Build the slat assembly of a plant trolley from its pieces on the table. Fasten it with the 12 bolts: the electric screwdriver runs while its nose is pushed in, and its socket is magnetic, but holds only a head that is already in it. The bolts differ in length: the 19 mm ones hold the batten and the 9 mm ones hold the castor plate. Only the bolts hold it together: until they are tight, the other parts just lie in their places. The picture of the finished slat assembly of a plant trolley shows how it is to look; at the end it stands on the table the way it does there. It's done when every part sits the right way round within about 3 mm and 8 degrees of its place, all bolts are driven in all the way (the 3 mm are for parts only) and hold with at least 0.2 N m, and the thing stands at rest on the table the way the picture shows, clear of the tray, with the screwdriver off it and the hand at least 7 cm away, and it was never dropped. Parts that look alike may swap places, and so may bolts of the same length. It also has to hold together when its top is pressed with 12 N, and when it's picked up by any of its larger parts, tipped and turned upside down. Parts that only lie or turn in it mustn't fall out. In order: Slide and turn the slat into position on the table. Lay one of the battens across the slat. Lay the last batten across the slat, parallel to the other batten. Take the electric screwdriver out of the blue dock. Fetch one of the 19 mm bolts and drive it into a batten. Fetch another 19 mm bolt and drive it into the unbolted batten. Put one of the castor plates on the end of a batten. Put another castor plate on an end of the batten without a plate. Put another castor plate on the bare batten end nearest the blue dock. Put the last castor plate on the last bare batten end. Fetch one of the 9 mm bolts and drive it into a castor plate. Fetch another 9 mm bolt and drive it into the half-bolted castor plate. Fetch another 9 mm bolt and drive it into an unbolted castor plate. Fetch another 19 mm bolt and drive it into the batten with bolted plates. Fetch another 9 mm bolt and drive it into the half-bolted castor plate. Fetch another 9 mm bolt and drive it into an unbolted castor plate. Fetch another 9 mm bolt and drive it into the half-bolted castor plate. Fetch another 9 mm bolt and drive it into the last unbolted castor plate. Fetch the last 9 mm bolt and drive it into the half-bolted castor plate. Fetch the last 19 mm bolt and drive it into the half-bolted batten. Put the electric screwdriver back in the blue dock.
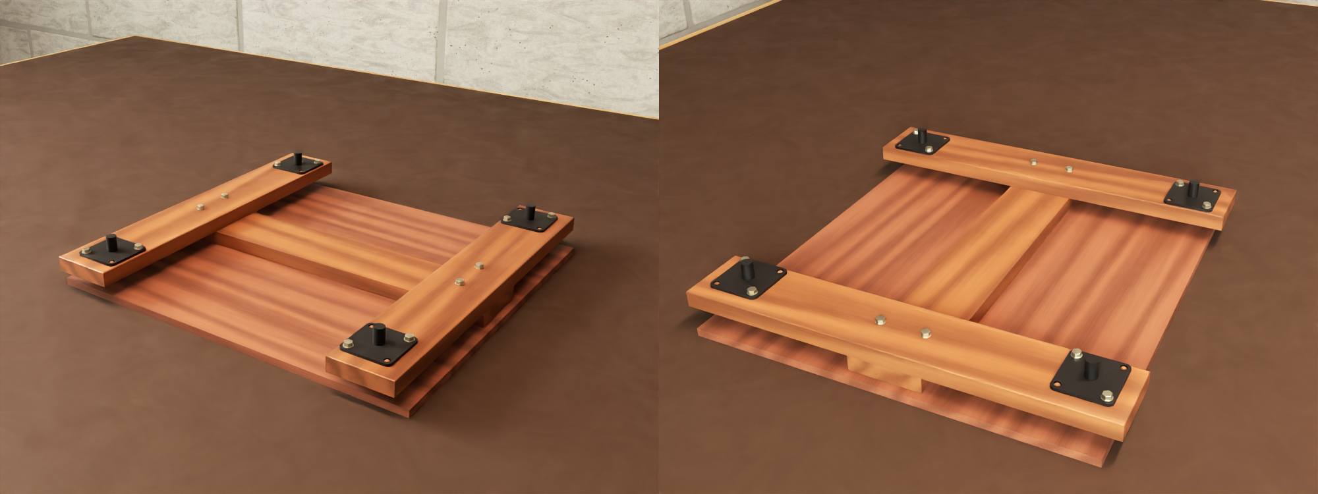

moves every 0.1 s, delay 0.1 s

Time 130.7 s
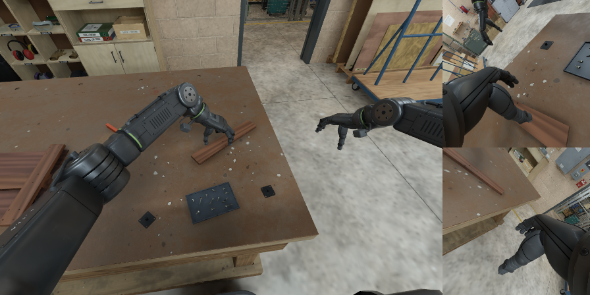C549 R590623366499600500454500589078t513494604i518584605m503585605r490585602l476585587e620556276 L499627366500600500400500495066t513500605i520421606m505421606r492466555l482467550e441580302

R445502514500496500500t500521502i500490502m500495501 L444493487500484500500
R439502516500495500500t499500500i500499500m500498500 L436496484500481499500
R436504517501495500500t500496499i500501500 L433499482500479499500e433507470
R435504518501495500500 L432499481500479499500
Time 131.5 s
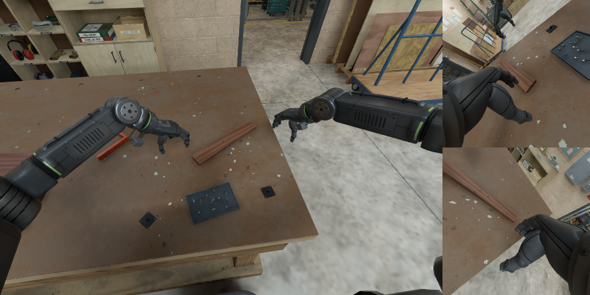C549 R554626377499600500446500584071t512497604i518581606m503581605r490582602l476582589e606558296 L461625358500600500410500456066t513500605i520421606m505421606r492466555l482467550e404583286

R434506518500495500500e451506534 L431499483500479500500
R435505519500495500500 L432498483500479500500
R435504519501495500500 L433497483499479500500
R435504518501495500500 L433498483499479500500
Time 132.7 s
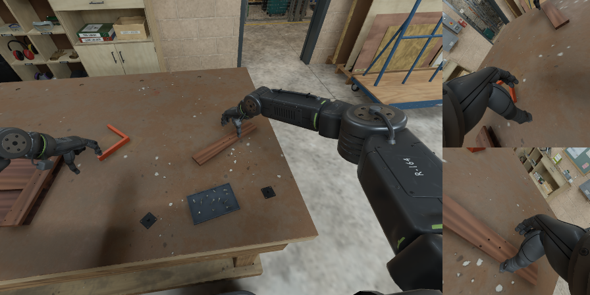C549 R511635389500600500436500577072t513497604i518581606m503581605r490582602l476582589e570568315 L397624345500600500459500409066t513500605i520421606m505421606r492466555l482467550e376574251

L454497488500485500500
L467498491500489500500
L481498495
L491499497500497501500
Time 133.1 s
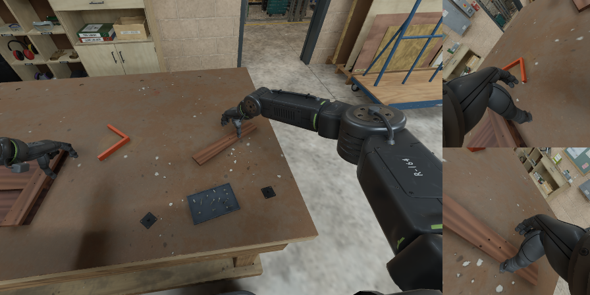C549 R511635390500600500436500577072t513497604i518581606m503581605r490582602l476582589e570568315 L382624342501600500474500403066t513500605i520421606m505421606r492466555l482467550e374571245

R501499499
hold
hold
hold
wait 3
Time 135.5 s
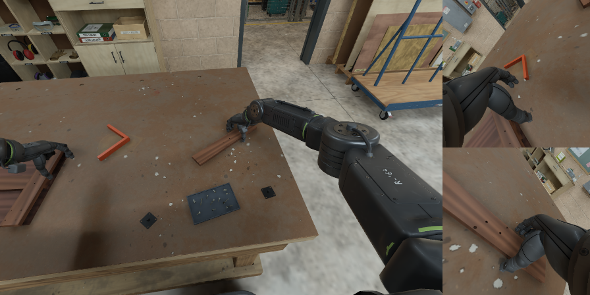C549 R517647394500600500434500575072t513497604i518581606m503581605r490582602l476582589e563577314 L380624341500600500476500403066t513500605i520421606m505421606r492466555l482467550e374570244

hold
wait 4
Rt500503500i500499500m500498500r500498500
Rt500506500i500496500m500495500r500495500l501498501
Rt500506500
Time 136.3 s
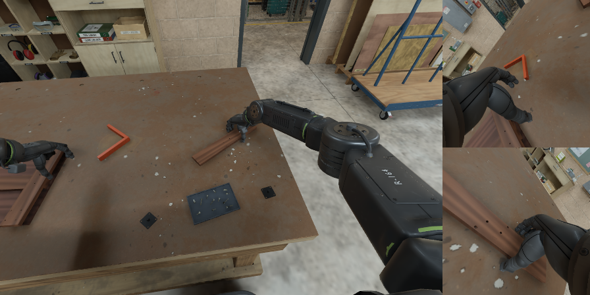C549 R517647394500600500434500575070t513499604i518581606m503580605r490581602l476582589e563577314 L380624341500600500476500403066t513500605i520421606m505421606r492466555l482467550e374570244

Rt500506500i500497500m500495500r500495500l500497501
Rt500506500i500497500m500495500r500495500l500496502
Rt500506500i500497500m500495500r500495500
Rt500505500i500497500m500495500r500495500l500495502
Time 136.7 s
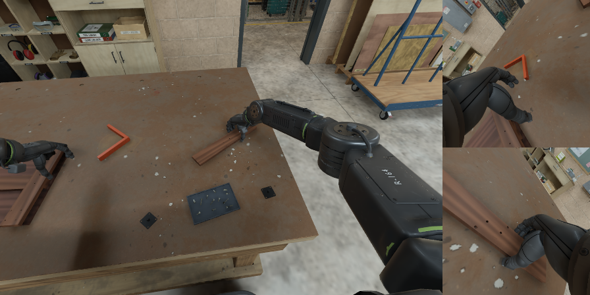C549 R517647394500600500434500575057t513506604i518576606m503574605r490575602l477578590e563577314 L380624341500600500476500403066t513500605i520421606m505421606r492466555l482467550e374570244

Rt500505500i500497500m500495500r500495500l500492501
Rt500505500i500497500m500495500r500495500
Rt500499500i500497500m500495500r500495500
Rt500499500i500497500m499500500r500495500l500497500
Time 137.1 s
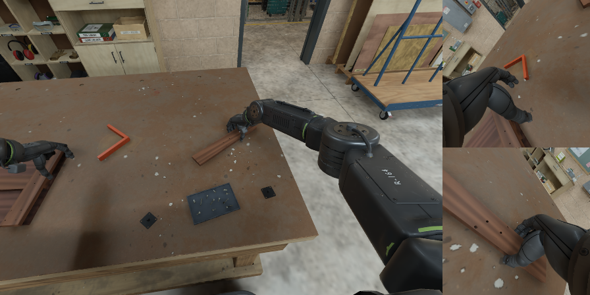C549 R517647394500600500434500575049t513510604i518573606m504569605r490569602l477570592e563577314 L380624341500600500476500403066t513500605i520421606m505421606r492466555l482467550e374570244

Ri500497500r500501500l500495500
Ri500496500m500501500r500501500
Rl500496500
Ri500496500l500495500
R501499499t500505500i500498500m500498500l500501500
Rt501518498i500492499m500495499r500498500l500501500
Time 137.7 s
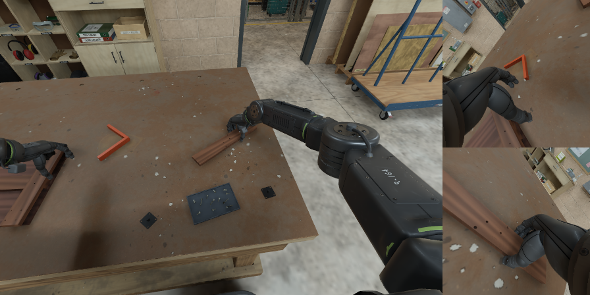C549 R517647394500600500434500575048t513508604i518568606m503569605r490569602l477563592e563577314 L380624341500600500476500403066t513500605i520421606m505421606r492466555l482467550e374570244

Rt502529494i500486497m500492498r500496500
Rt502532492i500483497m500491498
Rt502532492i499482497m500489498r500495499
Ri499481497l500499500
R501493498
R501484498t502532491
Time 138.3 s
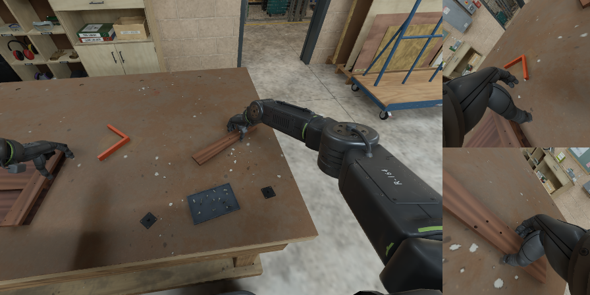C549 R517647394500600500434500575044t513511604i517567605m503567605r489567602l477564592e563577314 L380624341500600500476500403066t513500605i520421606m505421606r492466555l482467550e374570244

R501470499t502533491i500482496
R501456500
R501447500e515469505
R501443499
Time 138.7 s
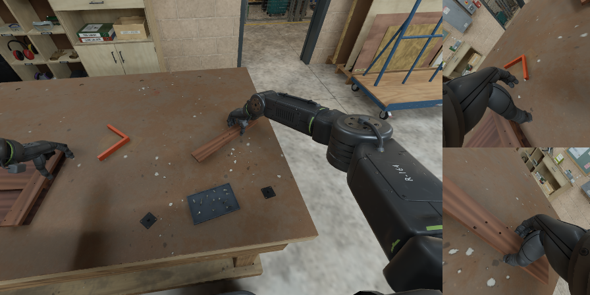C549 R517638394500600500434500575044t513511605i517567605m503567605r489567602l477564592e567573314 L380624341500600500476500403066t513500605i520421606m505421606r492466555l482467550e374570244

R501449498
R501459498
R501473498
R501485498
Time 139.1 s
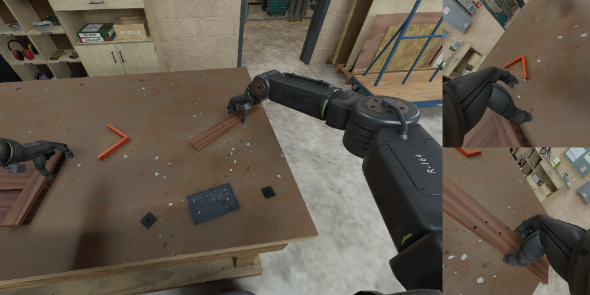C549 R517623394500600500434500575044t513511605i517567605m503567605r489567602l477564592e572564315 L380624341500600500476500403066t513500605i520421606m505421606r492466555l482467550e374570244

hold
hold
hold
Rt501533491
hold
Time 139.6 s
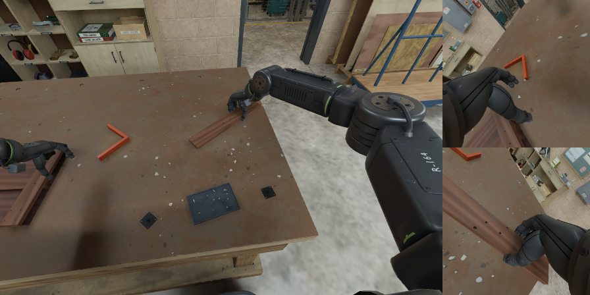C549 R517620394500600500434500575044t513511605i517567605m503567605r489567602l477564592e572562315 L380624341500600500476500403066t513500605i520421606m505421606r492466555l482467550e374570244

hold
B500503500
Rm501490498 B500509500
L500499499 B500517500
B500525500
B500532500
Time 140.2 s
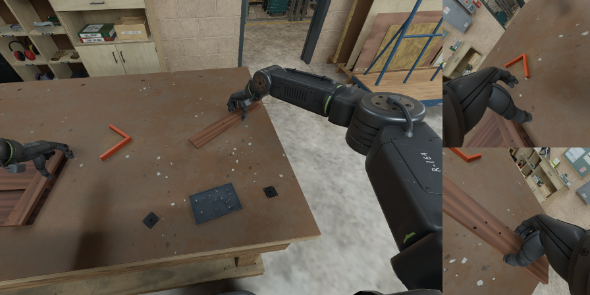C549 R516620394500600500434500575044t513511605i517567605m503567605r489567602l477564592e571562315 L380623341500600500476500403066t513500605i520421606m505421606r492466555l482467550e373570244

B500538500
B499544501
B499549501
B499554500
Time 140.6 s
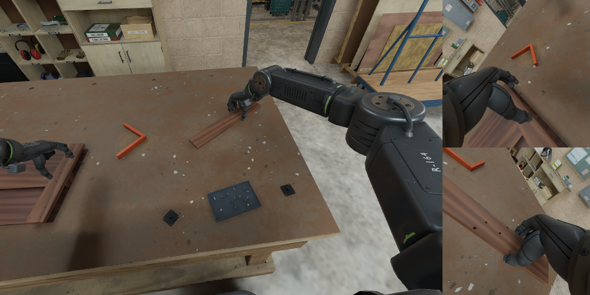C549 R516620394500600500434500575044t513511605i517567605m503567605r489567602l477564592e572562315 L380624341500600500476500403066t513500605i520421606m505421606r492466555l482467550e373570244

B500559500
B500563501
B500565501
B499567500
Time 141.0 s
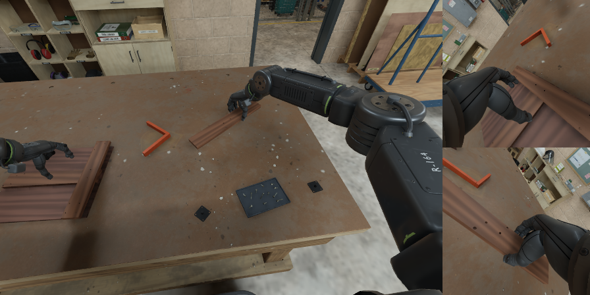C549 R516620394500600500434500575044t513511605i517567605m503567605r489567602l477564592e572562315 L380624341500600500476500403066t513500605i520421606m505421606r492466555l482467550e373570244

B499568500
B499568501
B500567501
B500566500
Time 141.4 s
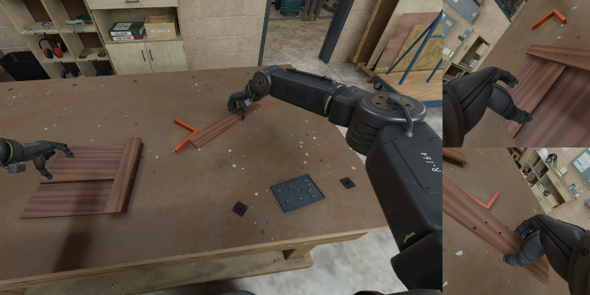C549 R517620394500600500434500575044t513511605i517567605m503567605r489567602l477564592e573562315 L380624341500600500476500403066t513500605i520421606m505421606r492466555l482467550e374570244

B500564500
B499561501
B499557501
B500552500
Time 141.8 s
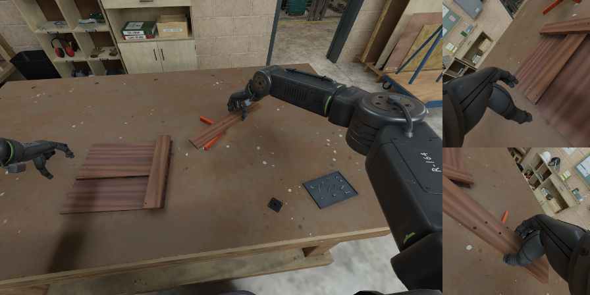C549 R517620394500600500434500575044t513511605i517567605m503567605r489567602l477564592e573562315 L380624341500600500476500403066t513500605i520421606m505421606r492466555l482467550e374570244

B500547500
Rt500533491r501496500 B500542500
B499535500
B500528500
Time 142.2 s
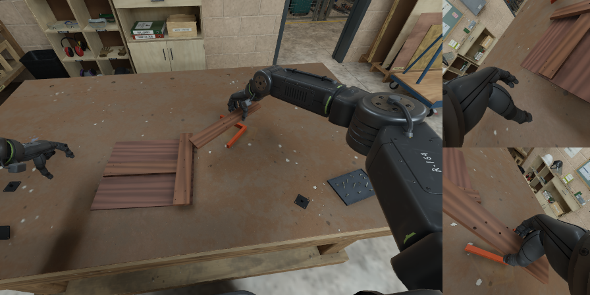C549 R517620394500600500434500575044t513511605i517567605m503567605r489567602l477564592e573562315 L381624341500600500476500403066t513500605i520421606m505421606r492466555l482467550e374570244

Rr500496500 B500521501
Rt502533491 B500514500
B500507500
Ri500483497
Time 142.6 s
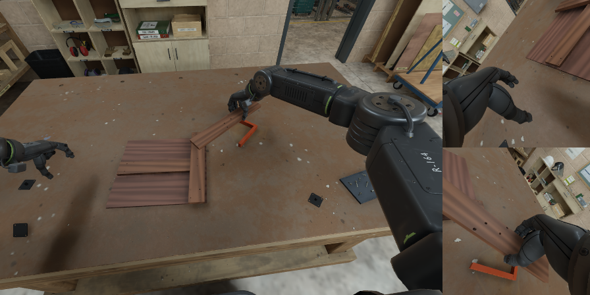C549 R517620394500600500434500575044t512511604i518567605m503567605r490568602l477564592e573562315 L381624341500600500476500403066t513500605i520421606m505421606r492466555l482467550e375570244

hold
hold
Rt503532491
hold
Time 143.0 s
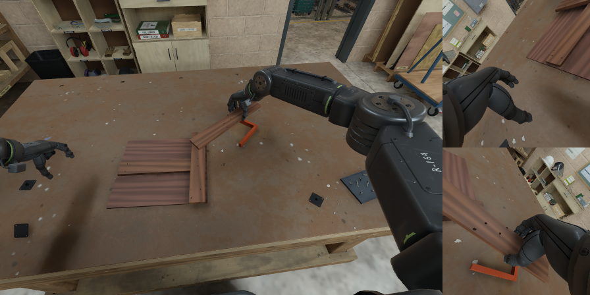C549 R517620394500600500434500575044t512511604i518567605m503567605r490568602l477564592e572562315 L380624341500600500476500403066t513500605i520421606m505421606r492466555l482467550e373570244

hold
hold
hold
hold
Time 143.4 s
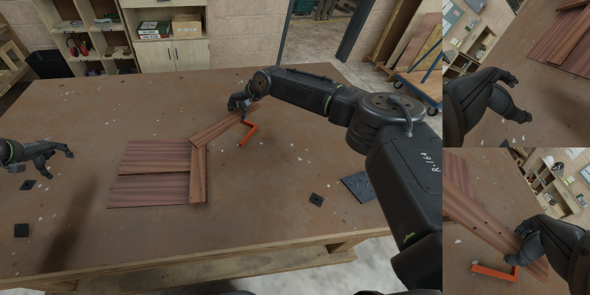C549 R517620394500600500434500575044t513511604i518567606m503568605r490568602l477564592e572562315 L380624341500600500476500403066t513500605i520421606m505421606r492466555l482467550e374570244

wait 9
Rt503532491
R501499498500501501500 Lt500505500i500496500m500496500
R500498495499503503500
R499497492499506505500i499482497
R497495487498510509500t501532491i499482496 Lt500501500
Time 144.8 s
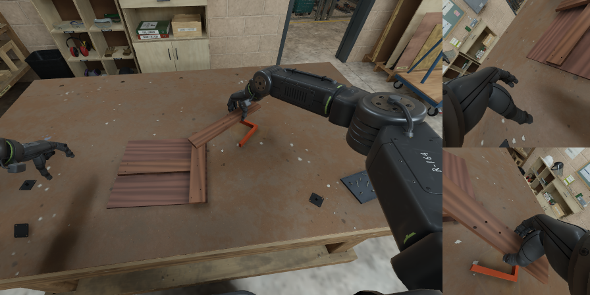C549 R517620394499600500435500576044t514511604i518567606m503567605r490568602l477564592e573562315 L380624341500600500476500403072t513503605i520418606m505419606r492466555l482467550e374570244

R496494484497514512500
R494494481496516514500
R493494480495518515500
R493493479494518516500
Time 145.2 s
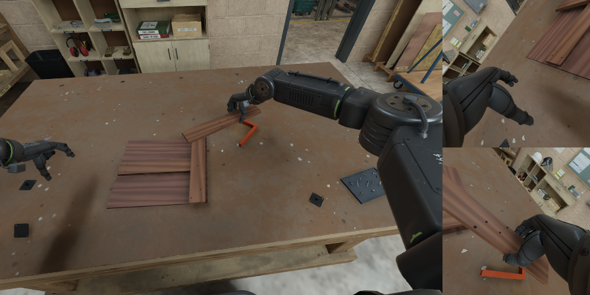C549 R515619390489599498446495584044t514511604i517567605m503567605r490567602l477564592e578561313 L380624341500600500476500403074t513505605i520417606m505417606r492466555l482467550e374570244

R493492479493518516500
R493491478492518516500
R494490478492518516500t500532491e515497493 L502499499500499499500
R493489478491518516500 L506498499500497497500e501501502
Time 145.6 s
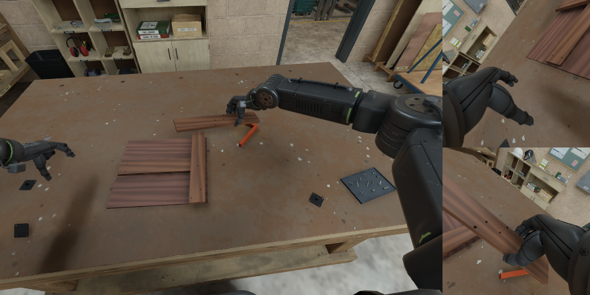C549 R511617384472596496464494593044t514511604i517567605m503567605r490567602l477564592e585560311 L380624341500600500476500403074t513505605i520417606m505417606r492466555l482467550e374570244

R493489479491518516500 L512497500499494494500
R493489479490517516500 L520496501499490490500
R493489479489517516500 L526494502498487487500
R494489479488516516500 L531493501498484484500
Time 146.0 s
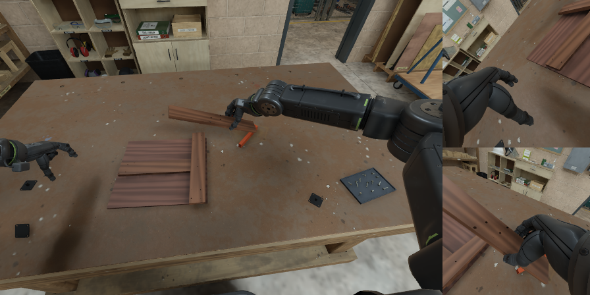C549 R508614377455589494484498599044t513511604i517567605m503568605r490568602l477564592e589561308 L383624341506600499481501402074t513505605i520417606m505417606r492466555l482467550e374571244

R493489478487516516500e509502495 L533493500497483483500
R493490478486515515500 L534493499497482482500
R492490478486515515500 L534493499497482481500
R492491479485514515500 L534493500498482481500
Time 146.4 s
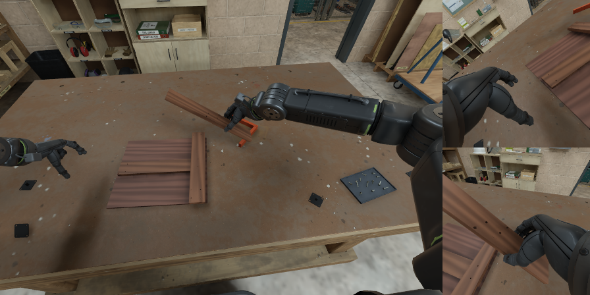C549 R505610371439579493501510599044t513511604i517567605m503568605r490568602l477564592e593561306 L393621342523597499499499400074t513505605i520417606m505417606r492466555l482467550e374571244

R492493479485513515500 L535494500498482481500
R492494479484513515500 L535494500497483481500
R492496479484512515500i500482497 L535494501495483481500
R493497479483512514500 L535494501493484481500e503504508
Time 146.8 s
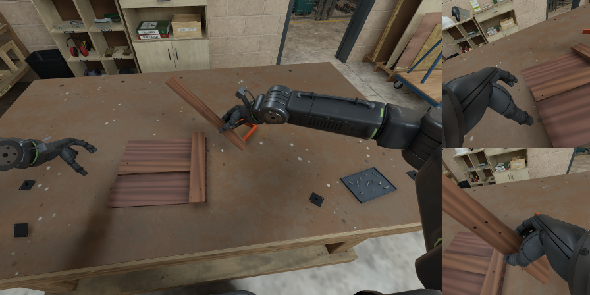C549 R502607364426567491513527595044t513511604i517567605m503568605r490568602l477564592e595563305 L404619342542591502518494402074t513505605i520417606m505417606r492466555l482467550e374572244

R492498479483511514500 L535493502492485481500
R492500478482510514500 L535493502490486480500
R491501478482509515500 L536494502490487480500
R491503478481508515500 L536494502489487480500
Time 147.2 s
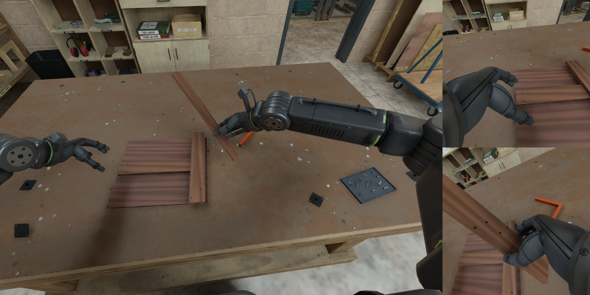C549 R499606358416553490519547586044t513511604i518568605m503568605r490568602l477564592e597566303 L416618343559580504532481407074t513505605i520417606m505417606r492466555l482467550e375574246

R492504479481508514500 L536494501489487481500
R492505479480507514500 L536494501489487481500
R492505479480507514500 L535494501489487481500
R492507479480506514500 L535495502489487480500
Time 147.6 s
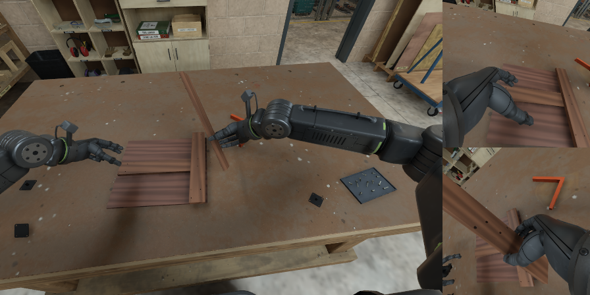C549 R496607352408537489517566573044t513511604i518568605m503568605r490568602l477564592e598569301 L427616343575566504539462416074t513505605i520417606m505417606r492466555l482467550e377577250

R492508479480505514500 L535495503488488480500
R491509479480504514500 L536494502487490480500
R492509479480503514500e501511496 L537494501486492480500
R492508480481502513500 L537494501485494480500
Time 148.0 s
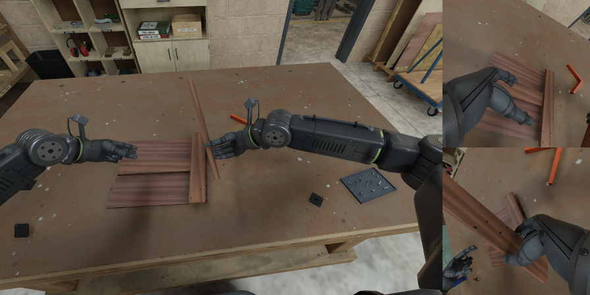C549 R493609345403519489510583556044t513511604i518568605m503568605r490568602l477564592e598573300 L439614344586550507539443427074t513505605i520417606m505417606r492466555l482467550e379581253

R493506482483502512500 L537495501484495480500
R495505486487501509500 L536495501484495480500
R497504489491501507500 L536496500484495480500e513512516
R498502493495500504500 L536496500484495480500
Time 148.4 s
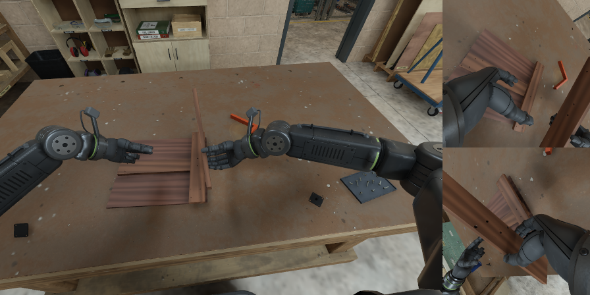C549 R490611340401504489499592538044t513511604i518568605m503568605r490568602l477564592e599576298 L451611344595531506529425441074t513505605i520417606m505417606r492466555l482467550e383585259

L535496501485495480500
L534496501486496481500
R500499499 L531496501487496483500
L525496500490497487500
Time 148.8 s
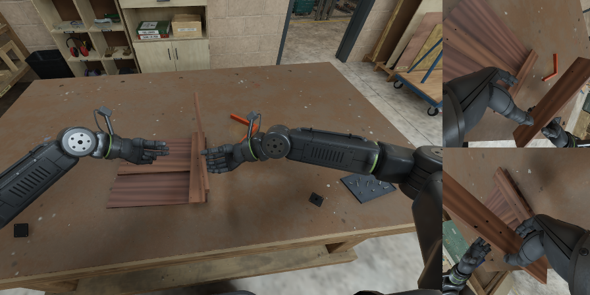C549 R489611339401500489496594534044t513511604i518568605m503568605r490568602l477564592e599578298 L462610345599511508514411456074t513505605i520417606m505417606r492466555l482467550e387589263

L517497500492498491500
L510498499
hold
hold
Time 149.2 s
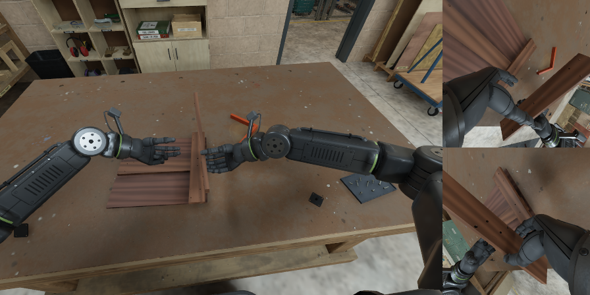C549 R489611339401500489496594534044t513511604i518568605m503568605r490568602l477564592e599578298 L469608345599501510504406466074t513505605i520417606m505417606r492466555l482467550e390592265

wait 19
Rr501495499
hold
hold
hold
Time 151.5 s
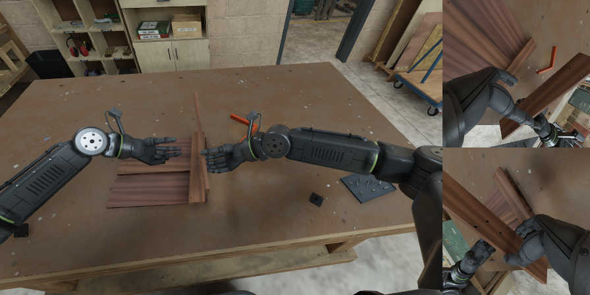C549 R489611339401500489496594534044t513511604i518568605m503568605r490567602l477564592e599578298 L469608345599500510503406467074t513505605i520417606m505417606r492466555l482467550e391592265

Rr500496500
hold
hold
hold
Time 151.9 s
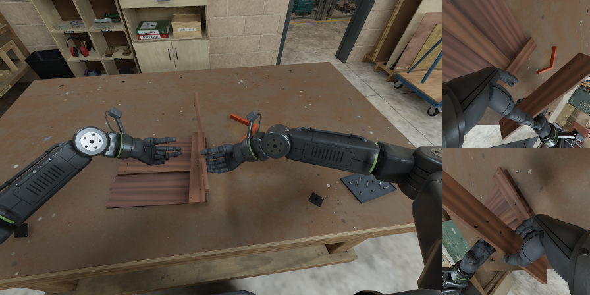C549 R489611339401500489496594534044t513511604i518568605m503568605r490568602l477564592e599578298 L469608345599500510503406467074t513505605i520417606m505417606r492466555l482467550e391592265

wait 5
Rr500495499
hold
hold
hold
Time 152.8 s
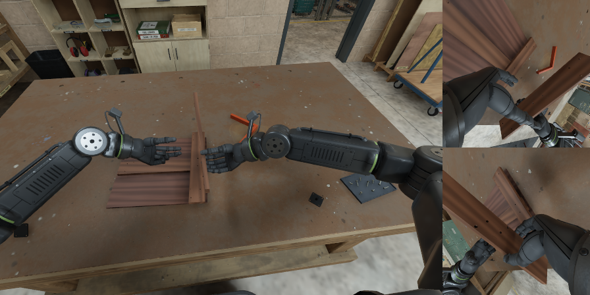C549 R489611339401500489496594534044t513511604i518568605m503568605r490567602l477564592e599578298 L469608345599500510503406467074t513505605i520417606m505417606r492466555l482467550e391592265

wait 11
Rt500532491
hold
hold
L502499500
L509499503500499499500
L519499506499498499500
L529498510498497499500
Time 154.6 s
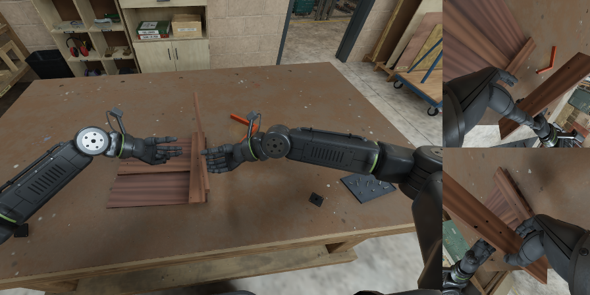C549 R489611339401500489496594534044t513511604i518568605m503568605r490568602l477564592e599578298 L470608346599500510503406467074t513505605i520417606m505417606r492466555l482467550e391592266

L535497512498497500500
L533497511
L528498507499498500500
L522499504
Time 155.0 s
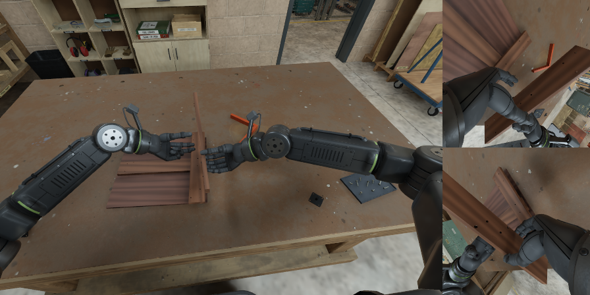C549 R489611339401500489496594534044t513511604i518568605m503568605r490568602l477564592e599578298 L480608349599500513504405469074t513505605i520417606m505417606r492466555l482467550e396594271

L518499502
L512499501
hold
hold
